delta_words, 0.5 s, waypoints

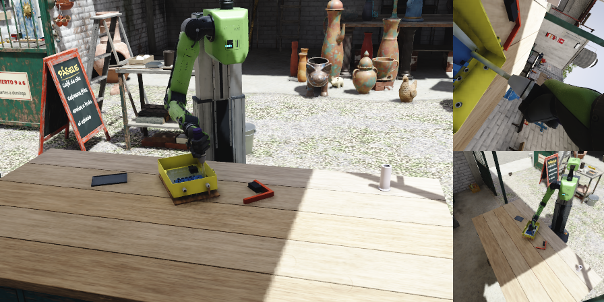R -147 638 1614, -37 17 -91, 93 0 -37, 0, tips 37 65 102, 20 34 73, 5 33 71, -9 29 66. Base. Camera 1590, -1 37 93, 100 3 0

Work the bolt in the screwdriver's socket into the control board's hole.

R left 2 down 2 away 1 tipaway 0t498505498i503509479m501512486r499516490 B500500500
